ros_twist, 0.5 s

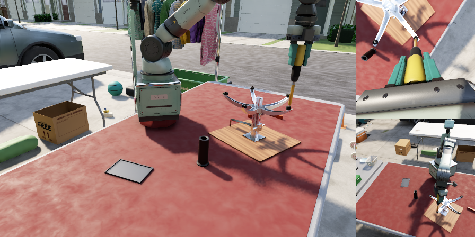R 463 -413 376, 0 0 -100, 99 -17 0, 34. Camera -134 -1239 548, 18 90 -40, 98 -19 1

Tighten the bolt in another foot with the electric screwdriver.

twist: {linear: {x: 0.001, y: 0.006, z: -0.006}, angular: {x: 0.00, y: 0.00, z: 0.00}}
gripper: {position: 0.000}
